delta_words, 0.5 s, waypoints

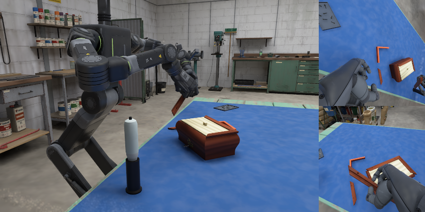R 111 201 1031, -5 79 61, 89 31 -33, 8, tips 17 31 107, 18 63 108, 7 45 63, -10 43 56, -22 41 51. L 163 191 1351, -37 34 -86, -68 -74 0, 20, tips 17 -22 107, 17 -71 108, 6 -43 74, -10 -40 66, -21 -39 59. Base. Camera 401, 0 24 97, 100 1 0

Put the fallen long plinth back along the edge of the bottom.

R right 47 up 22 away 80 tipaway 22 cw 21 tipleft 12 close 8t501507497i501493497m500500501r500500500l500500500 L left 19 down 25 near 26 tipnear 15 ccw 4 tipleft 17 open 1t500500500i500499500m500500500r500500500l500499500 B500500500
